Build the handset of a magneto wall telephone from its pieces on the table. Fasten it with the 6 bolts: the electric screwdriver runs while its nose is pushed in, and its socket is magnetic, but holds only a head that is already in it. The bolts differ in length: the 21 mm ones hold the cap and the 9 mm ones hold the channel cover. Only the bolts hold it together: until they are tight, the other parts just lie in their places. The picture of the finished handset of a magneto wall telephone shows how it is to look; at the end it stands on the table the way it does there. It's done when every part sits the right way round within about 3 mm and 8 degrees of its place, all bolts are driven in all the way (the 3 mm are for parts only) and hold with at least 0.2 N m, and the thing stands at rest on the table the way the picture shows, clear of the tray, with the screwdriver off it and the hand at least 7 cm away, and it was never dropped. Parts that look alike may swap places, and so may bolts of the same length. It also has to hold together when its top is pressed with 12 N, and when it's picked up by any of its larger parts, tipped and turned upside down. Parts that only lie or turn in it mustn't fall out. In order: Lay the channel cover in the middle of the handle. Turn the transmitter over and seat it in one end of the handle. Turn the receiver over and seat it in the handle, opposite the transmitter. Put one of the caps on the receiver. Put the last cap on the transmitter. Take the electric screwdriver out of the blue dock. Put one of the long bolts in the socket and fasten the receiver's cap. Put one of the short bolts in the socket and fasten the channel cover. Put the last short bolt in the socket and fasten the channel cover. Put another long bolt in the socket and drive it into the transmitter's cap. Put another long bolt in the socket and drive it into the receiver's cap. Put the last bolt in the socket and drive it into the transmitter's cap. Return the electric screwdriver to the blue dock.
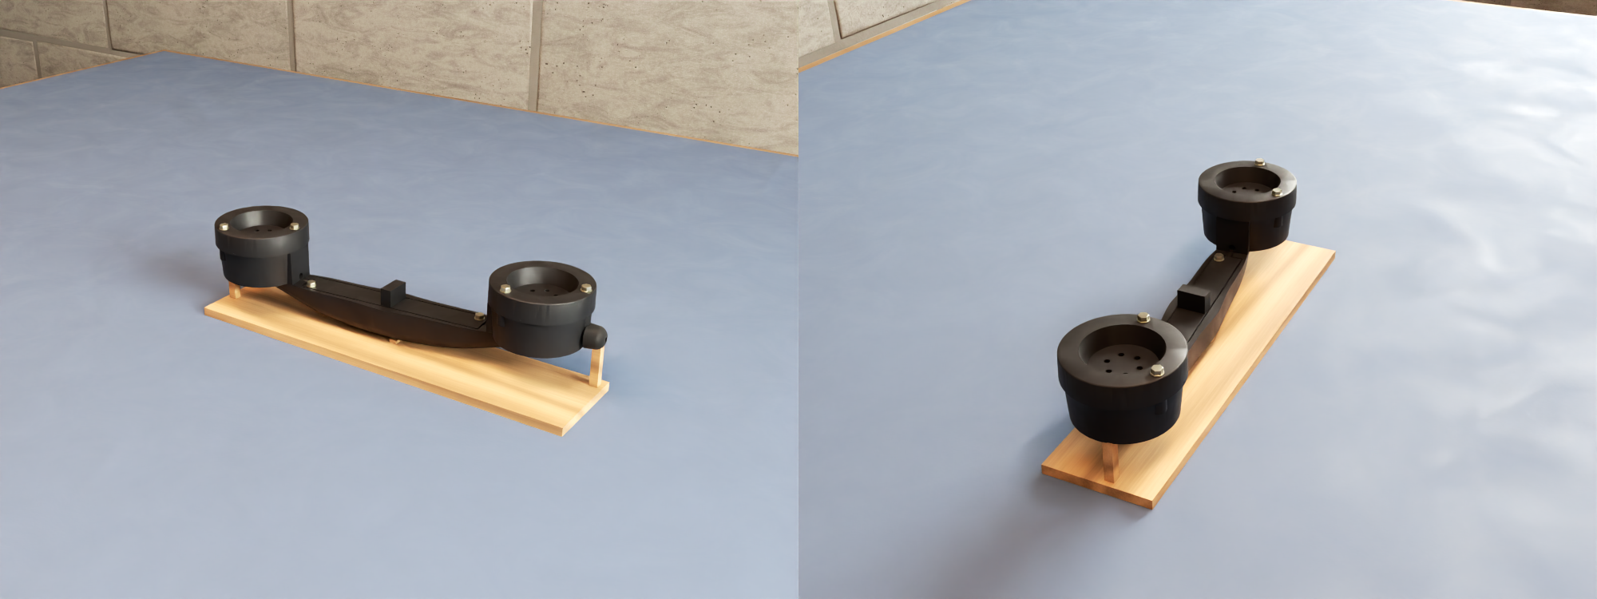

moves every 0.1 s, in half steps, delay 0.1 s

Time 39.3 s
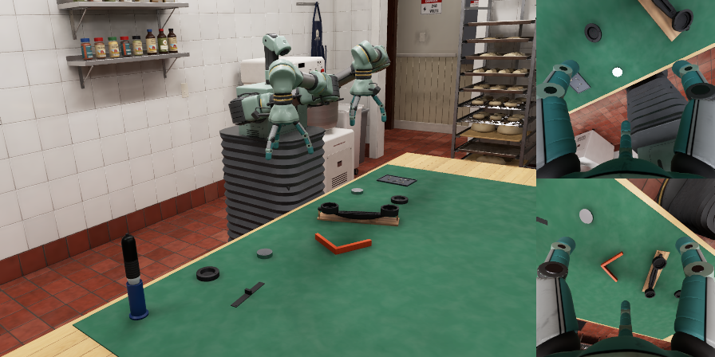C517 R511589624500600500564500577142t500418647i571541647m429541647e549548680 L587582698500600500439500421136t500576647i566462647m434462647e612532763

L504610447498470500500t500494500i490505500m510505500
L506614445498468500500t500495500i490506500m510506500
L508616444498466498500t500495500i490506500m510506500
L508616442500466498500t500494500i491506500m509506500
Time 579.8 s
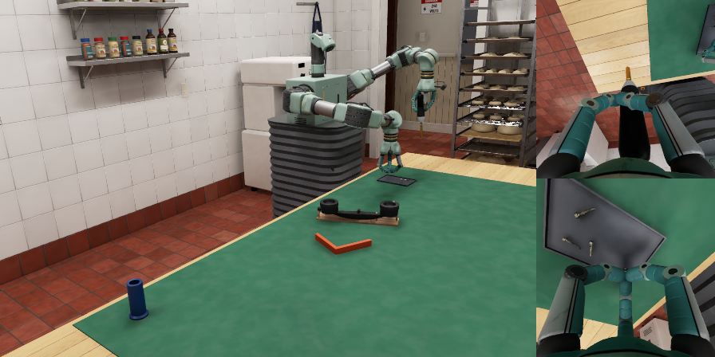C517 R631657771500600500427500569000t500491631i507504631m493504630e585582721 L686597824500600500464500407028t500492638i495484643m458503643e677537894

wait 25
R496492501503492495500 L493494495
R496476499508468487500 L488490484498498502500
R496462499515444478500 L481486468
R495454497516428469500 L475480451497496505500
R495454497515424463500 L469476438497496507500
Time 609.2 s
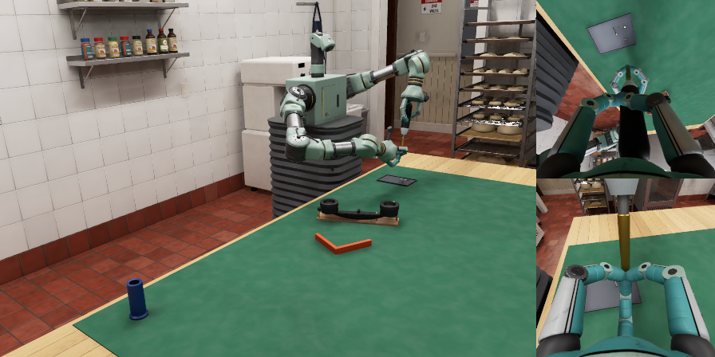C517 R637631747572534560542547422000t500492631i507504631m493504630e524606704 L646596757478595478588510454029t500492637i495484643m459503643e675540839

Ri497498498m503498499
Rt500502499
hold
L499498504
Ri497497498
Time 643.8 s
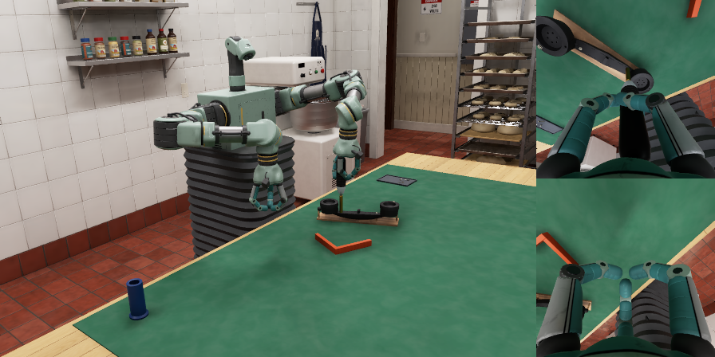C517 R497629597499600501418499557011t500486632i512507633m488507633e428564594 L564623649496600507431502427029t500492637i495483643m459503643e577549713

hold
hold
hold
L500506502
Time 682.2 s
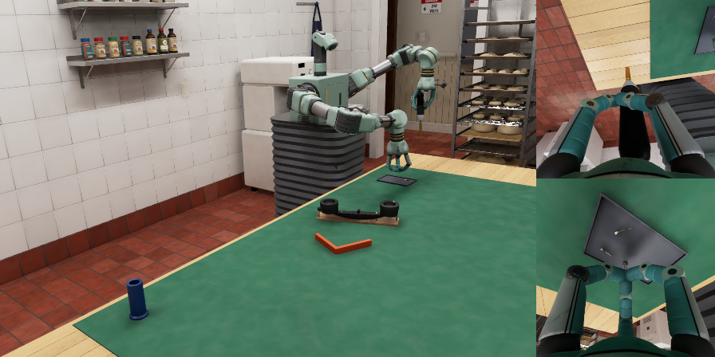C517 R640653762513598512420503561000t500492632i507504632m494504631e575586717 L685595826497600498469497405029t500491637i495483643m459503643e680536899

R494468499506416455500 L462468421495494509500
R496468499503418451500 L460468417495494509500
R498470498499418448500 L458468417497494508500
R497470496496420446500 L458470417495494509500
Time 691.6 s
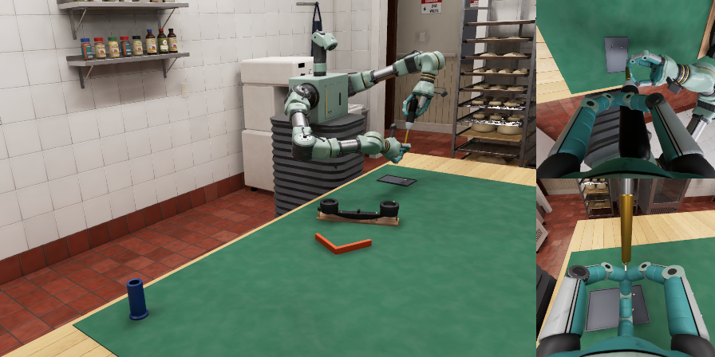C517 R642630757570534562544547424000t500492632i507504632m494504631e531607711 L656593763470594483487479403029t500491637i495483643m459503643e676542843

R498496502
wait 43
L496494503
hold
L494496503
L496498503
L496500503
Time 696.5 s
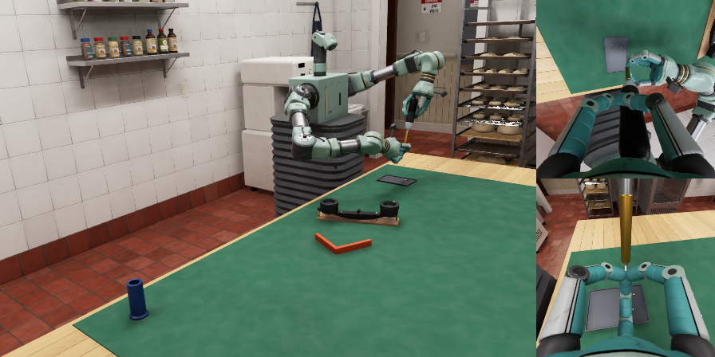C517 R642630757570534562544547424000t500492632i507504632m494504631e531607711 L656593763470594483487479403029t500491637i495483643m459503643e676542843

Ri496497497
hold
Ri495497497m504497497
Rt500503498
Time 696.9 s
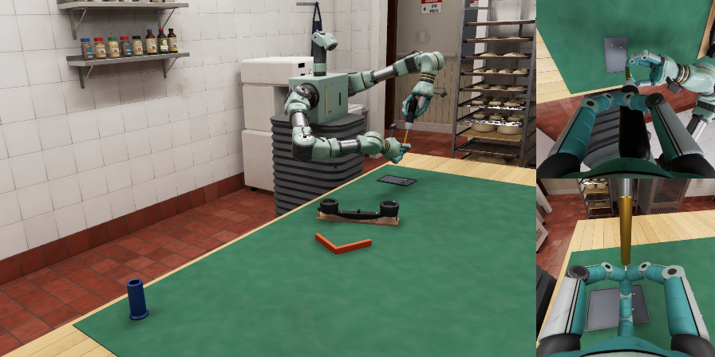C517 R642630757570534562544547424000t500492632i507504632m494504632e531607711 L656593762470594483487479403029t500491637i495483643m459503643e676542843

Rm505497497
Rt500504497i494496496
Rt500505497i493496495m506496496
Rm507496495
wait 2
L498498502498504500500
L498496500495516497500
L498496498493528495500
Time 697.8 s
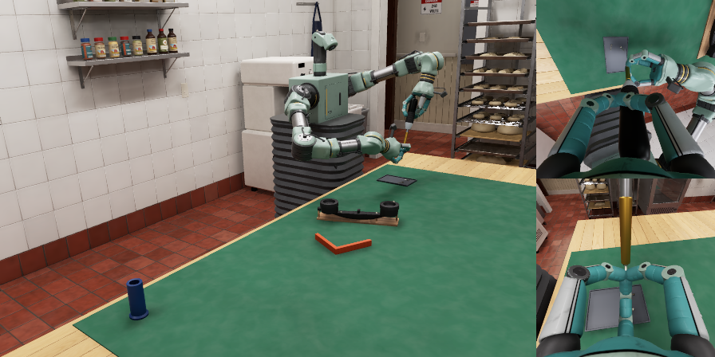C517 R642630757570534562544547424000t500493632i507504632m494504632e531607711 L656593762470594483486478403030t500491637i495483642m459503643e676542843

L498494498491538493500
L496494499491542491500
L492496499489544492500
L490496497489546492500
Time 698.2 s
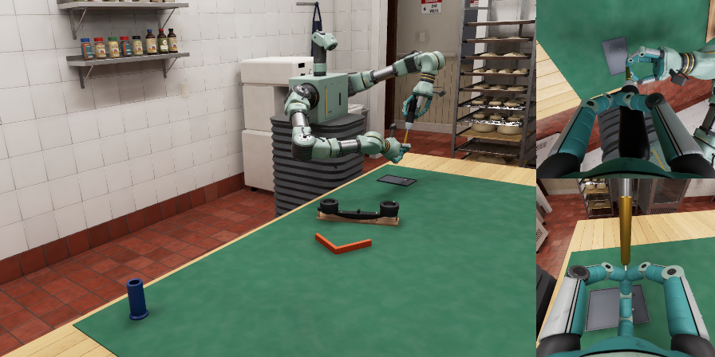C517 R642630757570534562544547424000t500493632i507504632m494504632e531607711 L656593761470594485465474410029t500491637i495483643m459503643e675542841

L490496497489546492500
L493496497493532493500
L500494502500504498500
L505494505505476503500
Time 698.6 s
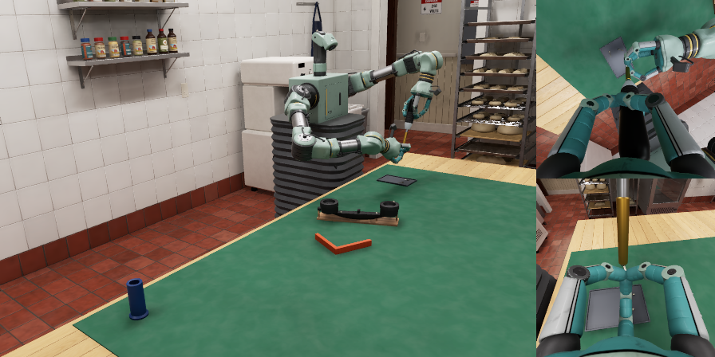C517 R642630757570534562544547424000t500493632i507504632m494504632e531607711 L654593761471595486444472422030t500491637i495483642m459503643e674541839

L507496509509460509500
L506498511509454509500e503500508
L504500512511454508500
L502500512511454508500
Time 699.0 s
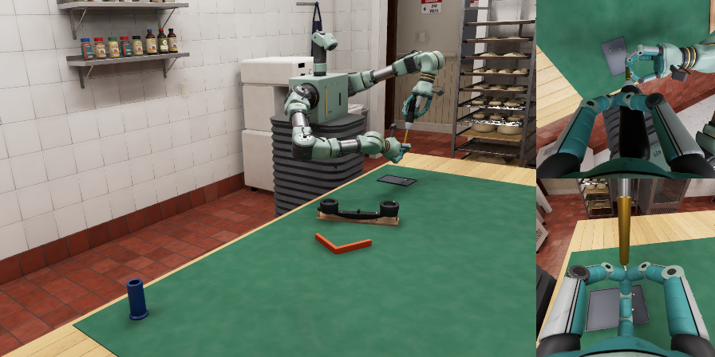C517 R642630757570534562544547424000t500493632i507504632m494504632e531607711 L655593761470594485463474411029t500491637i495483643m459503643e675541840

L502498512511454508500
L502498512510454511500
Rt500503498i495497497m504497497 L502500512509454509500
L502500512509454509500
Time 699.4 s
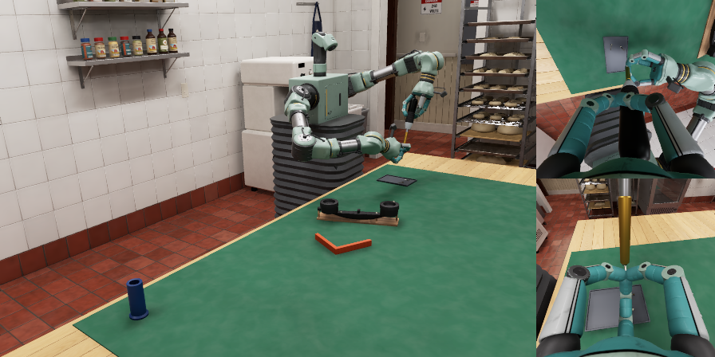C517 R642630757570534562544547424000t500493632i507504632m494504632e531608711 L656593763469594483490479403029t500491637i495483643m459503643e675541843

L500500512511454508500
L497498510511454508500
L496498513511454508500
Rt500504497i494497496m505497496 L498498512509454509500
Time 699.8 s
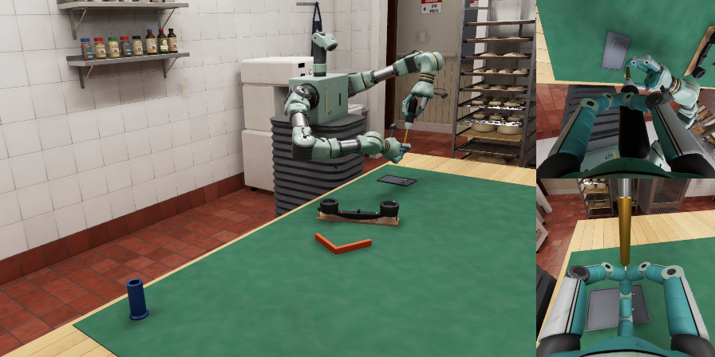C517 R642630757570534562544547424000t500492633i507504633m494504632e531608711 L656593764470593481517486402029t500491637i495483643m459503643e677542845

L500498514509456509500
L500500514510456511500
L498500512512456510500
Rt500505497i493496495m506496496 L496500513511454508500
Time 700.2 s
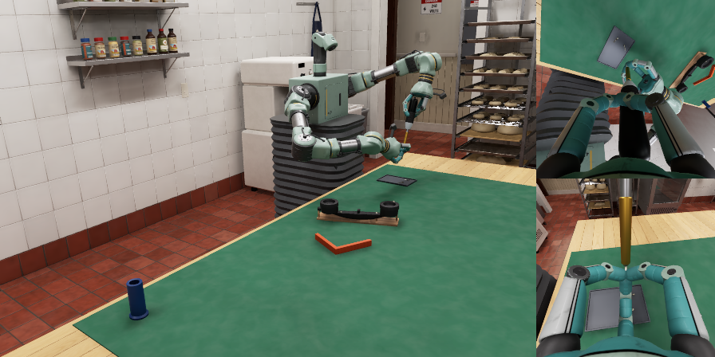C517 R642630757570534562544547424000t500492632i507504633m494504632e531608711 L656594766470593478542493410029t500491637i495483643m459503643e678542848

Rt500505496m507496495 L494498513511454508500
L494496513511454508500
Ri492495494 L494496511511454508500
L491496509511454508500
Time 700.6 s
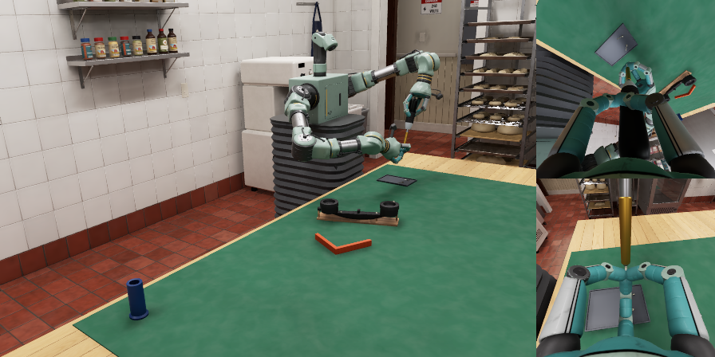C517 R642630757570534562544547424000t500493632i507504633m494504632e531608711 L655594767471593477565501424029t500491637i495483643m459503643e679542851

L491498507509454509500
L491498507509454509500
L493498509509454509500
L493496509509462509500
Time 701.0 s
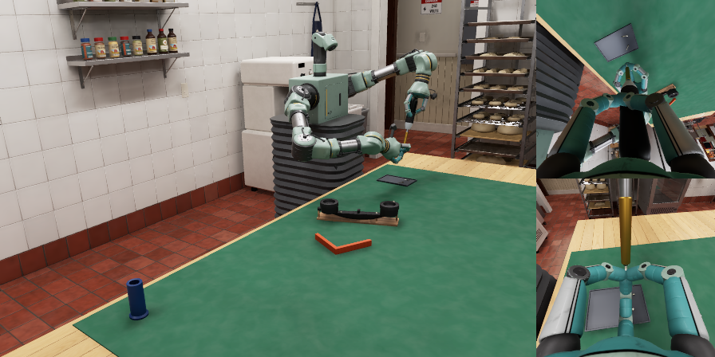C517 R642630757570534562544547424000t500493632i507504633m494504632e531608711 L654594768472593475582509444030t500491637i495483642m459503643e679541853

L497494507507476505500
L499490506
L501488506
L503484506
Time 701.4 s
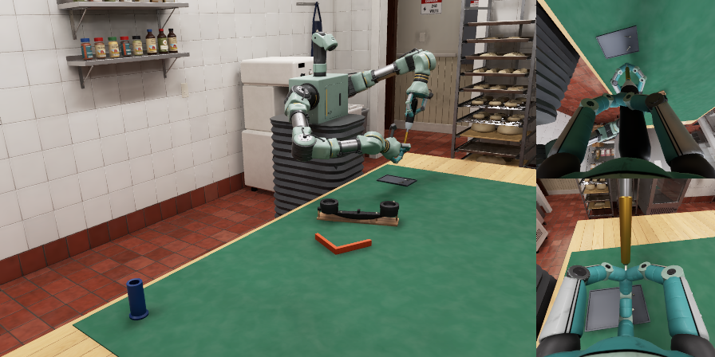C517 R642630757570534562544547424000t500493632i507504633m494504632e531608711 L654593769473593475589514457029t500491637i495483643m459503643e679540853

Rt500503498i495497497m504497497 L503478508
L503476508
hold
hold
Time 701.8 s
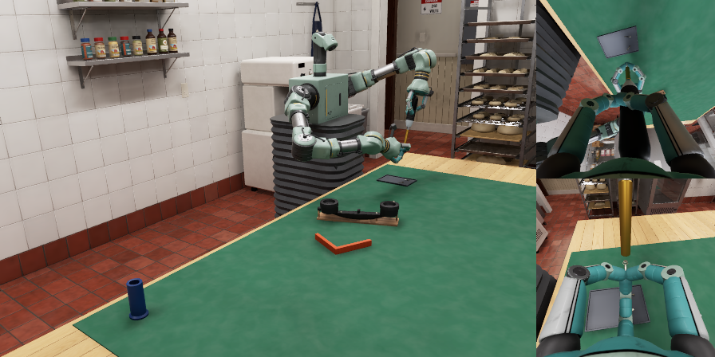C517 R642630757570534562544547424000t500492633i507504633m494503632e531608711 L654591769473593475589514457029t500491637i495483643m459503643e679539854

hold
R500498502
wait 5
L498496502498500500500
hold
hold
L501496504
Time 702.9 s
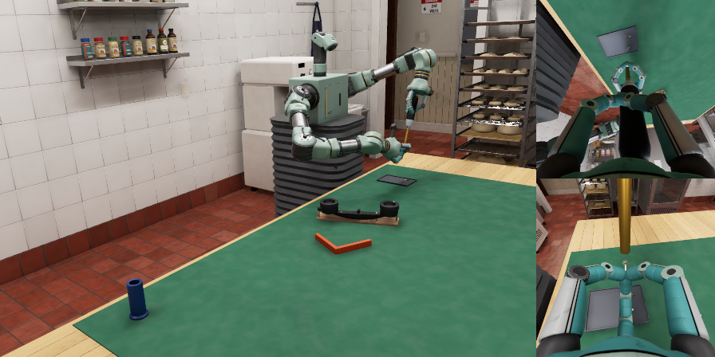C517 R643630757570534562544547424000t500492633i507504633m494503632e531608711 L654591769473593474589513456029t500491637i495483643m459503643e679538854

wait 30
L498498502
L496508501
L496518499
L496518499
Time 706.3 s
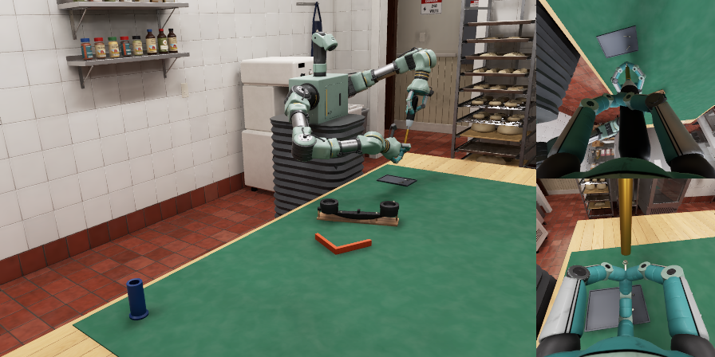C517 R643630757570534562544547424000t500492633i507504633m494503632e531608711 L654591769473593474589513457029t500491637i495483643m459503643e679539854

hold
L496500503
L497498505
hold
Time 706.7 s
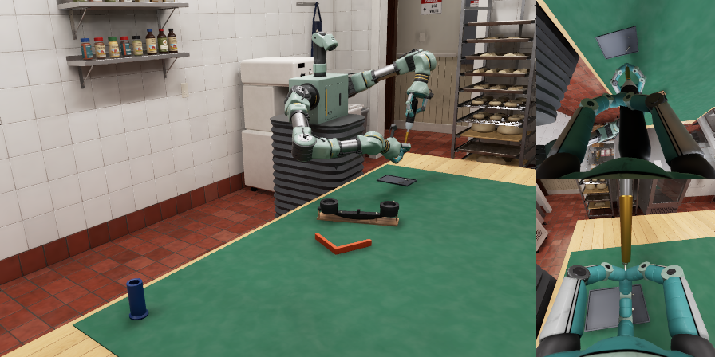C517 R643630757570534562544547424000t500492633i507504633m494504632e531608711 L654594769473593474589513456029t500491637i495483642m459503643e679540854

hold
L498498502
hold
hold
hold
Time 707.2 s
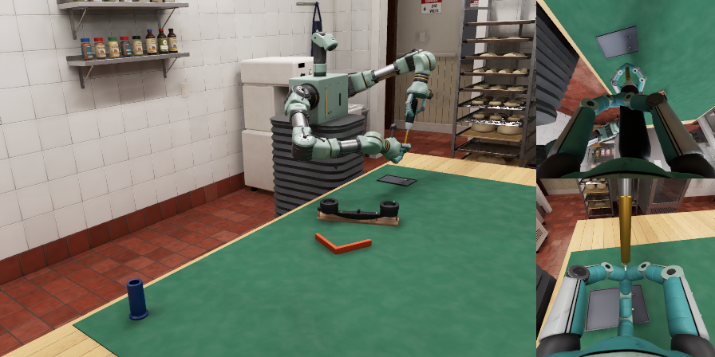C517 R643630757570534562544547424000t500492633i507504633m494504632e531608711 L654594769473593474589514456029t500491637i495483642m459503643e679540854

hold
hold
hold
L498498502500498500500
L497496505502490502500
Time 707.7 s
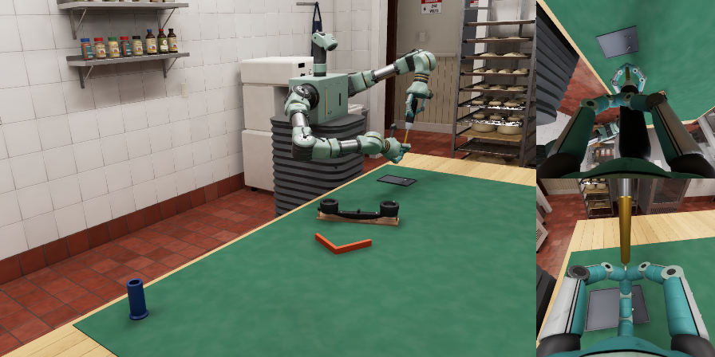C517 R643630757570534562544547424000t500492633i507504633m494504632e531608711 L654594769473593474589514456029t500491637i495483642m459503643e679540854

L497496505505478503500
Rt500504497i495497496 L495494507507468507500
L493494507509460509500
Ri494497496m505497496 L491496507509456509500
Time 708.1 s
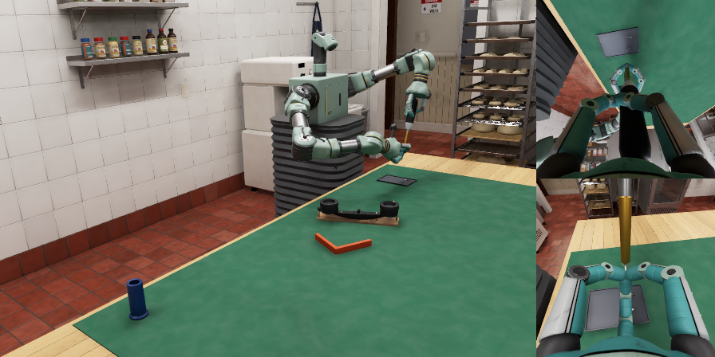C517 R643630757570534562544547424000t500492633i507504633m494504632e531608711 L653594769474593474593516466029t500491637i495483642m459503643e679540854

L489498508511454508500
L489500506511454508500
Rt500505497i494496495m506496496 L491498505509458509500
Ri493496494m507496495 L496496503505482503500
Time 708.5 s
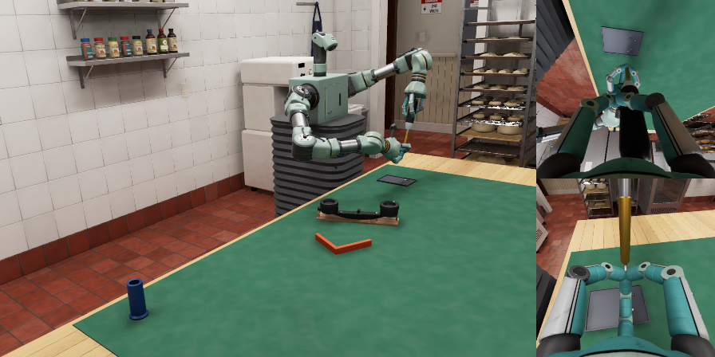C517 R643630757570534562544547424000t500492633i507504633m494504632e531608711 L652594769476593473597523492029t500491637i495483642m459503643e679539855

Rt500506496 L502494502498510498500
Ri492495494 L506494501491534493500
L506498501489542492500
L506498501488546490500
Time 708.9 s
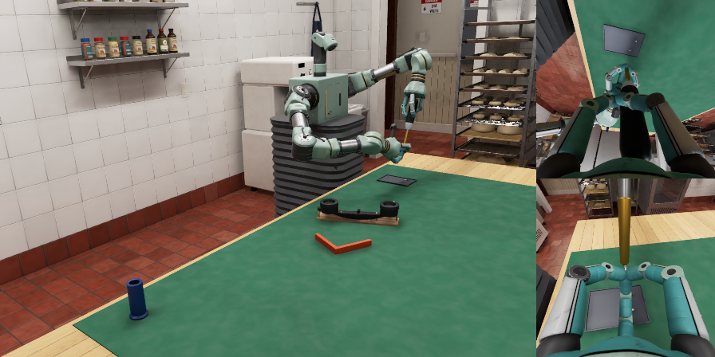C517 R643630757570534562544547424000t500493633i507504633m494504632e531608711 L652594769476593474597523494029t500491637i495483642m459503643e679539854

L504500501488546490500
L506500499488546490500
Rt500504498i495497497m505497497 L506500499488546490500
L508498497489546492500
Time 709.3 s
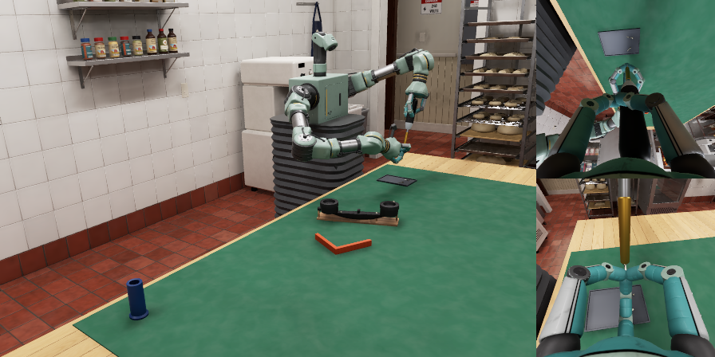C517 R643630757570534562544547424000t500493633i507504633m494504632e531608711 L653594769474593474593517467029t500491637i495483642m459503643e680540854

Ri495497496 L506498497489546492500
L505498495489544492500
L503496495488544490500
Rt500503497 L503496495488546490500
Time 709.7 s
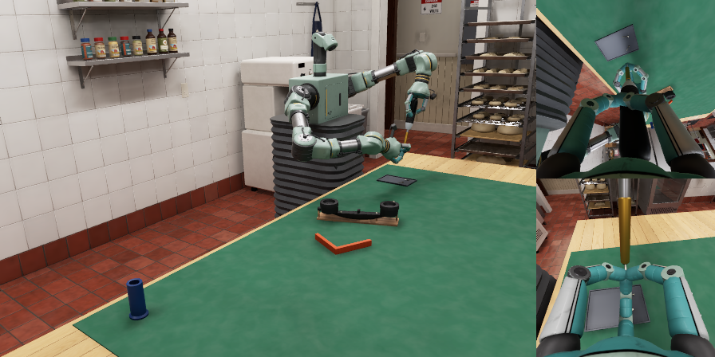C517 R643630757570534562544547424000t500493633i507504633m494504633e531608711 L654594768472593475582509443029t500491637i495483642m459503643e680542853

L503496495488546490500
L503496495488546490500
L503496493488544490500
L501494494488544490500
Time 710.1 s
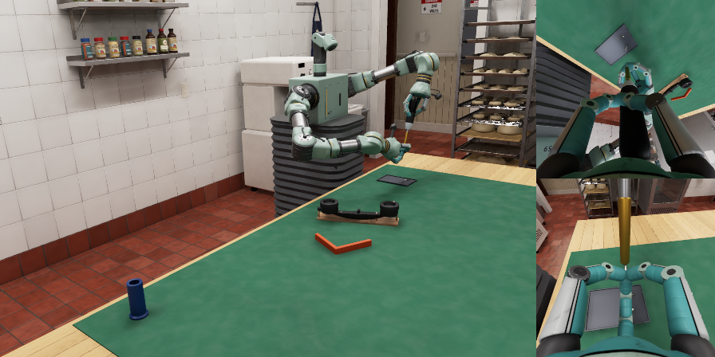C517 R643630757570534562544547424000t500493633i507504633m494504633e531608711 L655594767471593476564500423029t500491637i495483642m459503643e679542851

L501494494489546492500
L501494494489546492500
L501496494489546492500
L501496496488544490500
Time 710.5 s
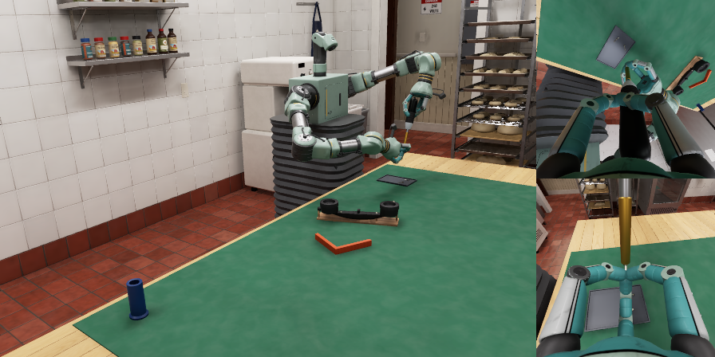C517 R643630757570534562544547424000t500493633i507504633m494504633e531608711 L656594765470593478541492409029t500491637i495483642m459503643e678542849

L499496496488544490500
L499494496488546490500
L499494494489546492500
L499494492489546492500
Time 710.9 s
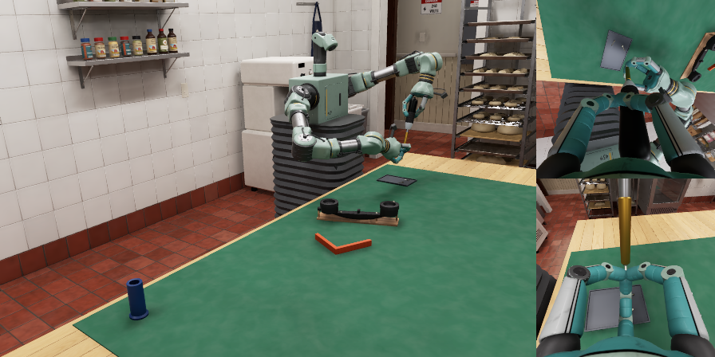C517 R643630757570534562544547424000t500493633i507504633m494504633e531608711 L656594764470593480516484402029t500491637i495483642m459503643e678542846

L497494494489544492500
Rt500504497 L497492496493532493500
L498490500
L501486504
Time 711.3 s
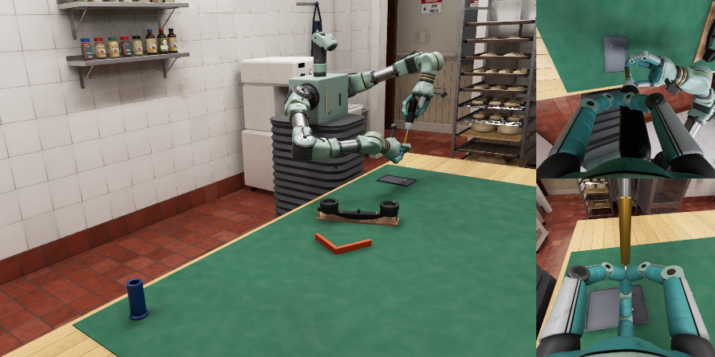C517 R643630757570534562544547424000t500493633i507504633m494504633e531608711 L656593763470594482490478403029t500491637i495483642m459503643e676542844

L501482506
L503480508
L503478510
hold
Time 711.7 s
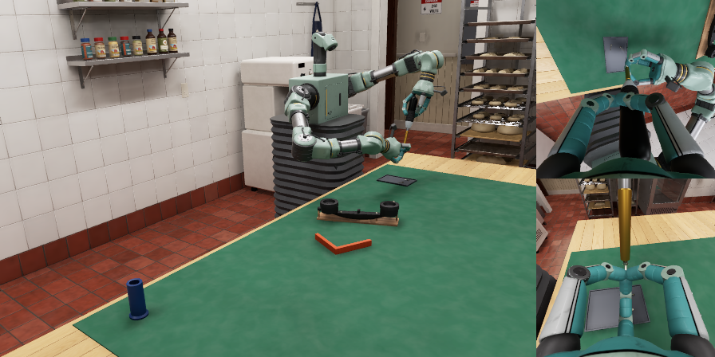C517 R643630757570534562544547424000t500493633i507504633m494504633e531608711 L656591763470594483487478403029t500491637i495483642m459503643e676541844

L501488506
R499498504 L501494504
hold
hold
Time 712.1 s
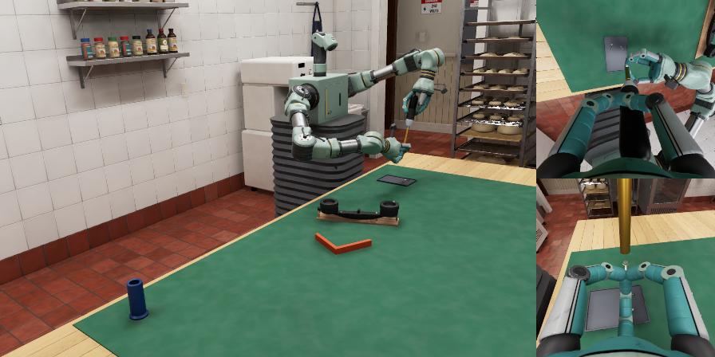C517 R643630757570534562544547424000t500493633i507504633m494504633e531608711 L657590763470594482487478403029t500491637i495483642m459503643e676540844

L499496504
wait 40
L501490504
L503480506
L505470507
L507466509
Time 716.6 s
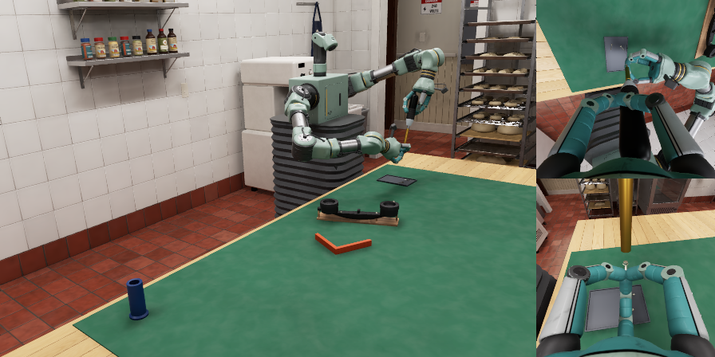C517 R642630757570534562544547424000t500493633i507504633m494504633e531608711 L657589763470594482487478403029t500491637i495483642m459503643e675540844

L507468509
hold
hold
hold
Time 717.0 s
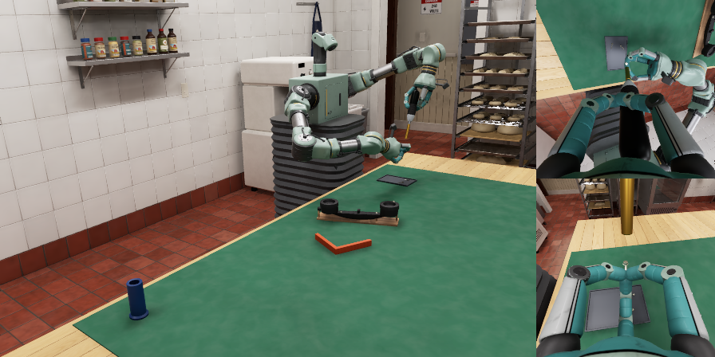C517 R642630757570534562544547424000t500493633i507504633m494504633e531608711 L658584764470594482487478403029t500491637i495483642m459503643e675537845

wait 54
L499498504
L496508503
L494520501
L492530499
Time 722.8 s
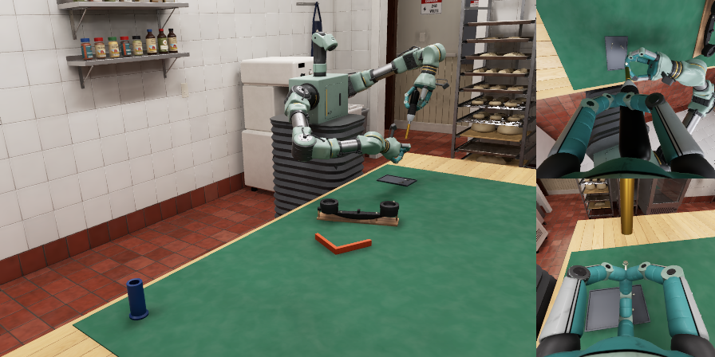C517 R642630757570534562544547424000t500493633i507504633m494504633e531608711 L658585764470594482487478403029t500491637i495483642m459503643e675538845

L490532499e507516493
L490528499
L492522501
L494514501
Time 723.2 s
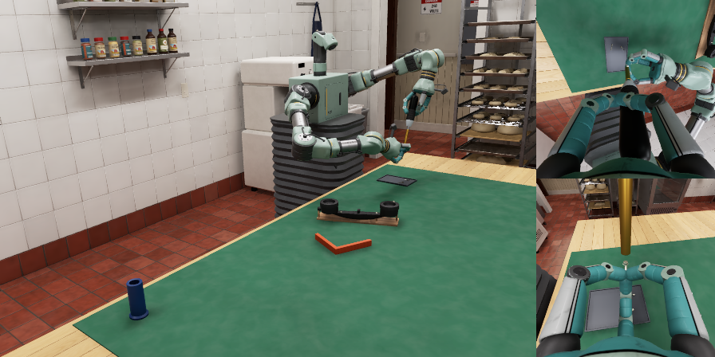C517 R642630757570534562544547424000t500493633i507504633m494504633e531607711 L656591763470594482487478403029t500491637i495483642m459503643e676540844

hold
R500496502 L498498502
hold
hold
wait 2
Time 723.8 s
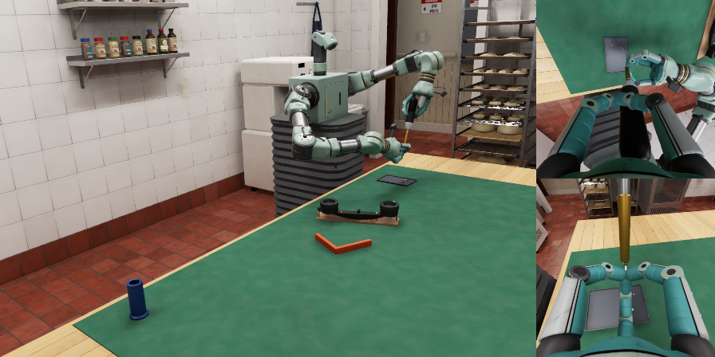C517 R643630757570534562544547424000t500493633i507504633m494504633e531607711 L656593763470594482487478403029t500491637i495483642m459503643e676541844

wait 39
L498496502
L498496500
hold
L498498502
L498500502
hold
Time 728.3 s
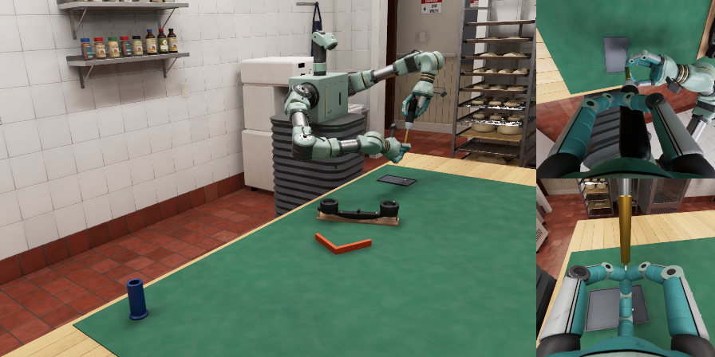C517 R643630757570534562544547424000t500493633i507504633m494504633e531607711 L656593763470594483487478403029t500491637i495483642m459503643e676541844

L498498502
hold
hold
hold
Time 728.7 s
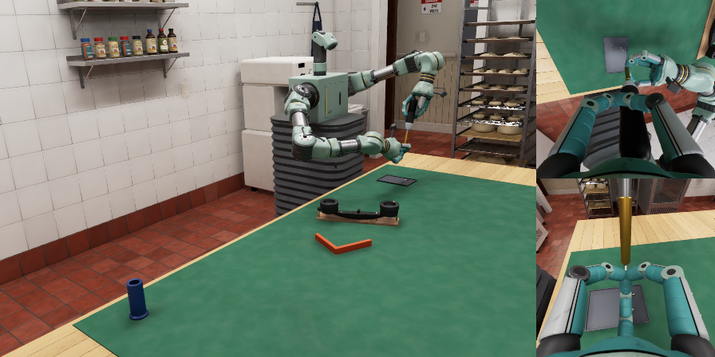C517 R643630757570534562544547424000t500493633i507504633m494504633e531607711 L656593762470594482487478403029t500491637i495483642m459503643e676541843

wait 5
L498496502498504500500
L498496500496514499500
L498494498493524495500
L497492496491536493500
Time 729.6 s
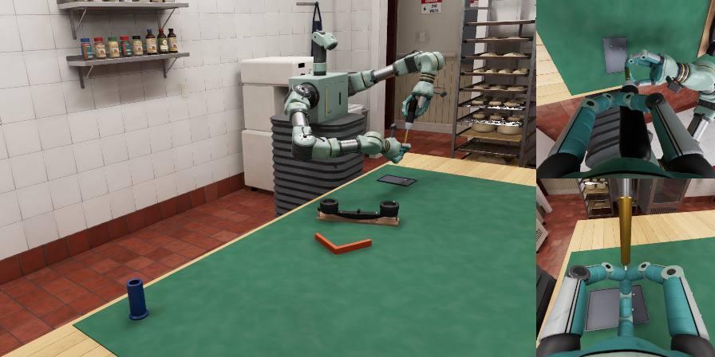C517 R643630757570534562544547424000t500493633i507504633m494504633e531607711 L656593762470594483483477404030t500491637i495483642m459503643e676541843

L495492497491542491500
L493494497489544492500
Ri494496496m506496496 L491496495489546492500
Ri495497496m505497496 L491496495489546492500
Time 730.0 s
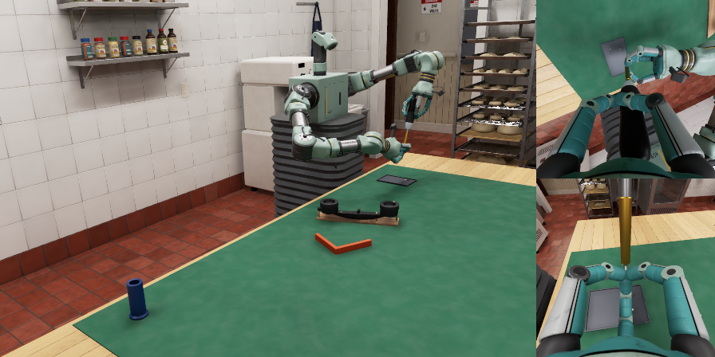C517 R643630757570534562544547424000t500493633i507504633m494504633e531607711 L655593761470594484460473412030t500491637i495483642m459503643e675541841

L493494497491538493500
L498492502498510498500
L503492508505482503500
L506494511509462509500
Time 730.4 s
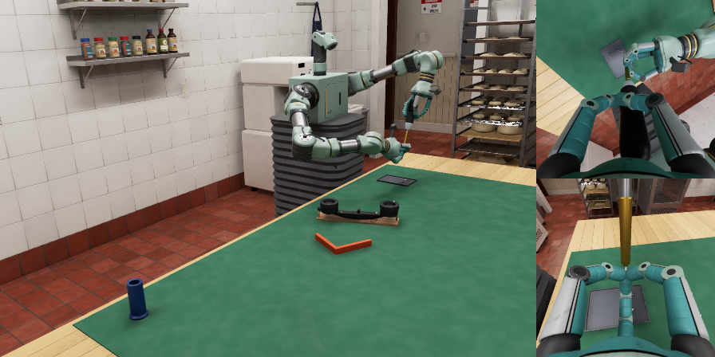C517 R643630757570534562544547424000t500493633i507504633m494504632e531607711 L654592760471595486445471421029t500491637i495483642m459503643e674541839

L506498513509454509500
L504500514512452510500
L504500514511454508500
L502500512512454510500
